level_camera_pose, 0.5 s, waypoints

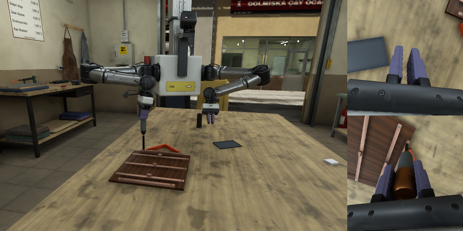R -154 262 1000, -16 98 -7, -43 0 90, 30. L 224 318 1116, 0 81 -58, -100 0 0, 12. Base. Camera 1235, 1 25 97, 100 -2 0
R461566500484598493457500590030 L556579529500581442400500500012 B500500500

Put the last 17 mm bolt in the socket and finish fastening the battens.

R462567500484598493457500590000
